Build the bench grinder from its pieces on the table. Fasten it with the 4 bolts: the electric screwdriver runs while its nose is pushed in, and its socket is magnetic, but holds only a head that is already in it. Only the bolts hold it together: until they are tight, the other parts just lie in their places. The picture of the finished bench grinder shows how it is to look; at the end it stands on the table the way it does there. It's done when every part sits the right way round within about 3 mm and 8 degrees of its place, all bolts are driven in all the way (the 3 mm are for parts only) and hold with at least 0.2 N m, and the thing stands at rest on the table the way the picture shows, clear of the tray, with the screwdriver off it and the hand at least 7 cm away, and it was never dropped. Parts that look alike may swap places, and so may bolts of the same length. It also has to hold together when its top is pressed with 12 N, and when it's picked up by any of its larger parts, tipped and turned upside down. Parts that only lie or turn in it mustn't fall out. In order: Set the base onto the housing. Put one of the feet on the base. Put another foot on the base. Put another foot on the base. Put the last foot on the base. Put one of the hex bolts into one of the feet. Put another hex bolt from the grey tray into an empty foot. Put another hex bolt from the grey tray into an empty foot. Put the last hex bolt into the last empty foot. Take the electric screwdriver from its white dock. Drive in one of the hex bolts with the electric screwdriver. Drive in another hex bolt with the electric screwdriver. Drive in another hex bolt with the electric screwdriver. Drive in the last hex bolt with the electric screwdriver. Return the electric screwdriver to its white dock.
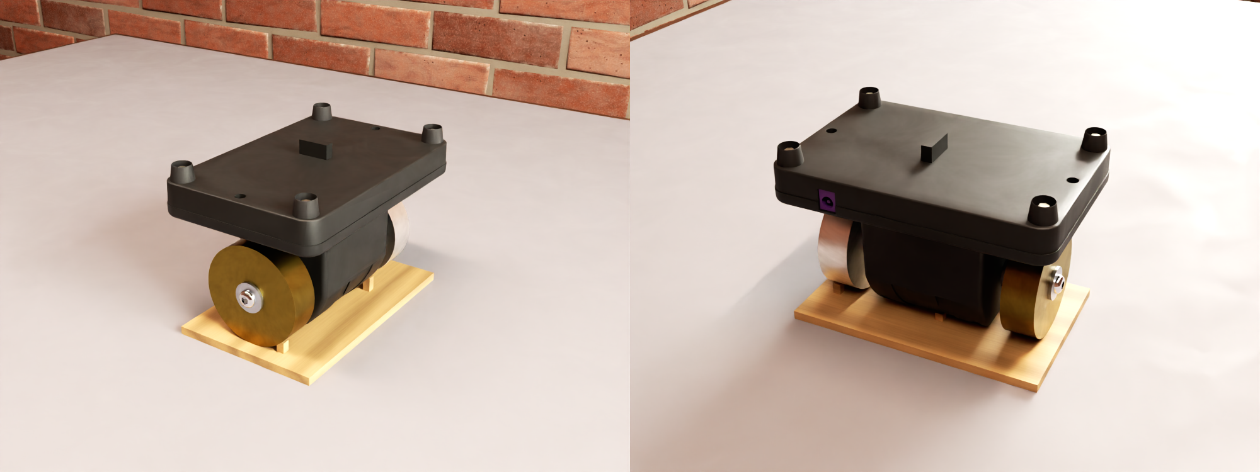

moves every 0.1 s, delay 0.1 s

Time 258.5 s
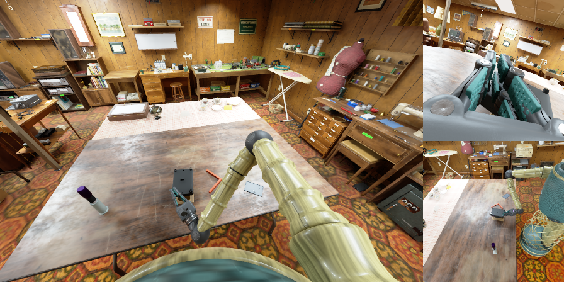C539 R450670351435479573575495565006e551597365

hold
R500502500
hold
R500501500
R500501500499501499500
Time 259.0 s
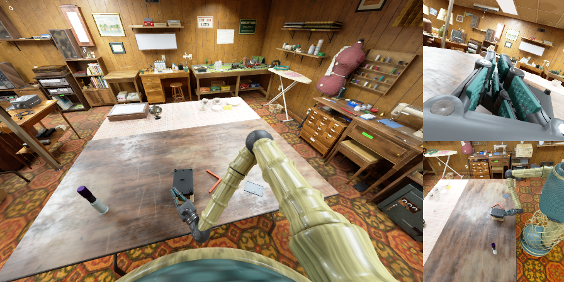C539 R450670351435478573575495566006e550597365

R500501501499503499500
R499501501500503500500
R500501501500501500500
R500501501500498500500
R500501500500497499500
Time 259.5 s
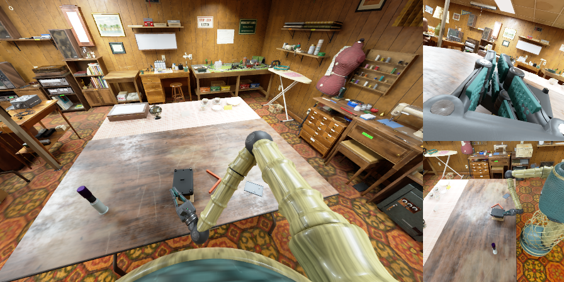C539 R450670351437479575577495563006e550598365

R499501501
R499501501499502500500
R500501501499504500500
R501501501
R501500500500498500500
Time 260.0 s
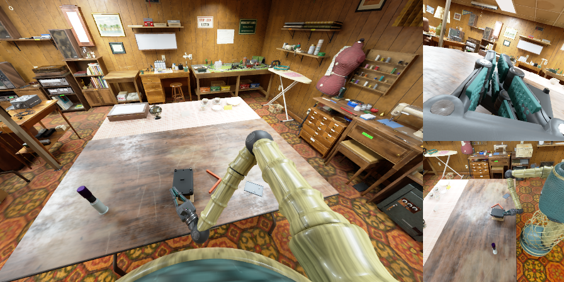C539 R450670351437479575577495563006e550598365

R502501499500496500500
hold
R501500499500501499500
R499500498500504499500
R498501498
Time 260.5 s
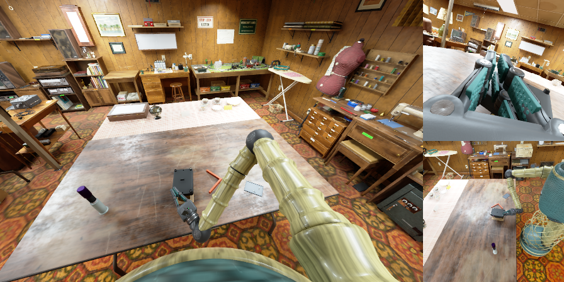C539 R450670351435479573576495565006e551597365

R499501499500500500500
R500501500500497500500
R500500501499496500500
R500501501499499500500
R498501500500503500500
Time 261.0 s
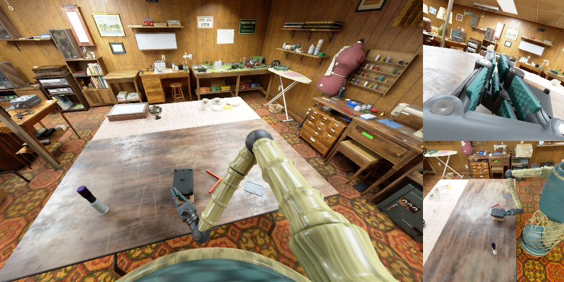C539 R450670351435479573575495566006e550597365

R498501501500504500500
R498501501500501500500
R499500502500497500500
R500501502500496500500
R500501501500499500500
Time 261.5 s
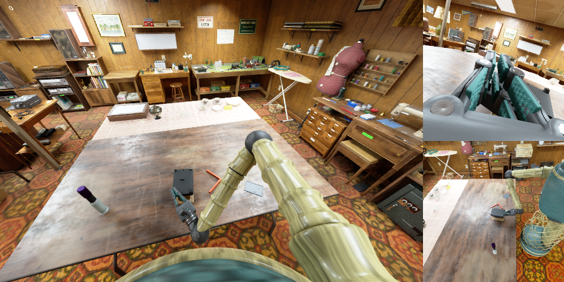C539 R449670351435479573576495565006e550597365

R500500501500502499500
R501501501500504499500
R502501500500502500500
R502501499500498500500
R502500499499496500500
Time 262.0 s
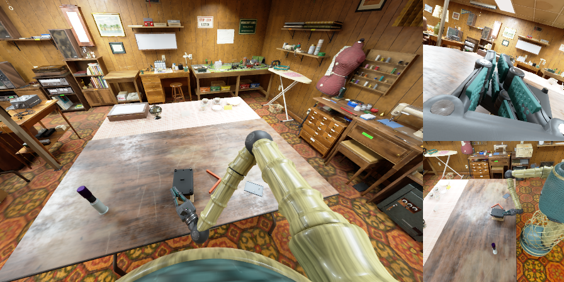C539 R450671351437479575577495563006e550597365

R501500498
R501501498500501500500
R500501498500503500500
R499501498500503500500
R499501498500500499500
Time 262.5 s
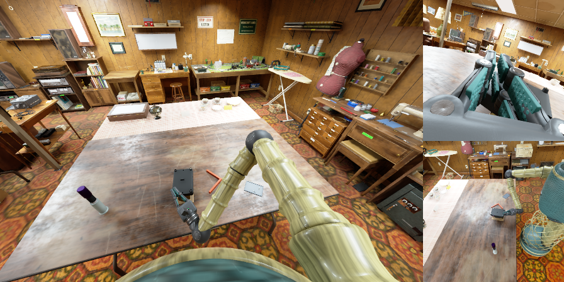C539 R450671351437479575577495564006e550598365

R499500498499497499500
R500500499499497500500
R500501500
R500501501
R500502501
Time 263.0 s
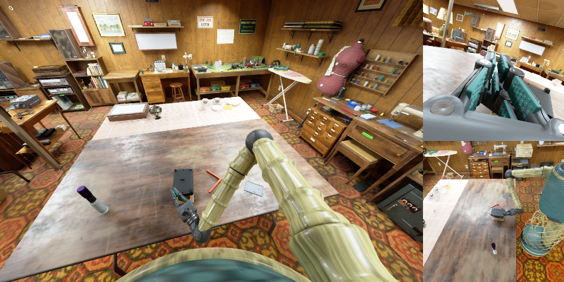C539 R450671350435479573575495566006e550597365

hold
R500501500
R499501500500501499500
R498501500500503499500
R498501500500504500500
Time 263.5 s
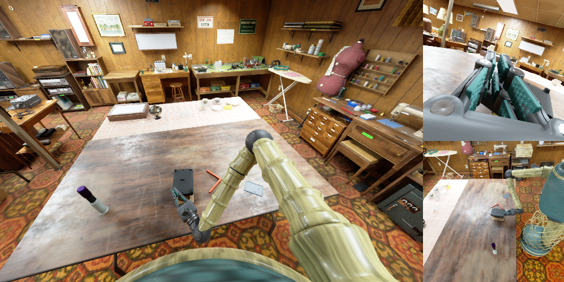C539 R450671350436479574576495565006e550598365

R498500500500501500500
R497501500499497500500
R498501501499496500500
R500500502500499500500
R500500500500502500500
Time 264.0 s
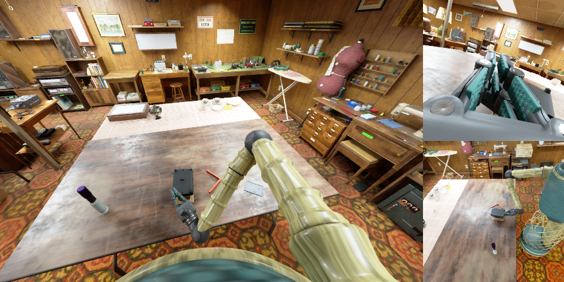C539 R449671351435479573575495565006e550597365

R499501499
hold
hold
R500502500
R502502499500501499500
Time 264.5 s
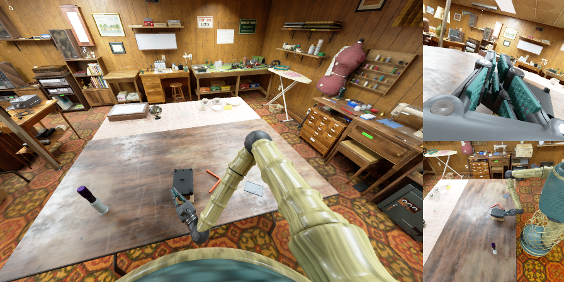C539 R449671351437479574577495564006e549598365

R502501500500502499500
R500501501
R500501502499498500500
R501501502500496500500
R501501502500498499500
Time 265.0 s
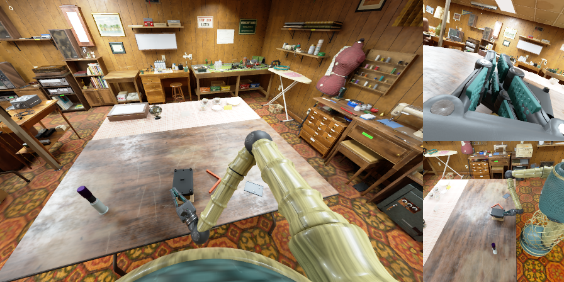C539 R450671351436479573576495565006e550597365

R500501501500502499500
R499501501500504500500
R500501502
R500501501500498500500
R499501501500496499500
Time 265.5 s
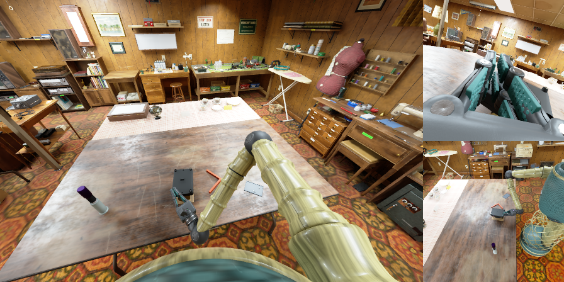C539 R450671351437479575577495564006e550598365

hold
R500501500500501500500
R500501500500504500500
hold
R499500500499500500500
